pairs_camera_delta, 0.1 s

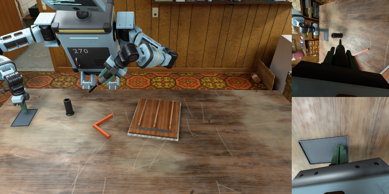R -707 78 1326, 1 83 56, -17 -55 81, 2. L -218 -99 1183, -70 55 46, 71 62 33, 36. Base. Camera 1587, 0 -83 -56

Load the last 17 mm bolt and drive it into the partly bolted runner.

R: position x=+3 y=-12 z=-8 rotation rx=+0.0 ry=-1.4 rz=-1.5 grip=-1 | L: position x=+0 y=-1 z=+0 rotation rx=+0.0 ry=+0.0 rz=+0.1 grip=-36 | base forward=+0 left=+0 turn_left=+0.0
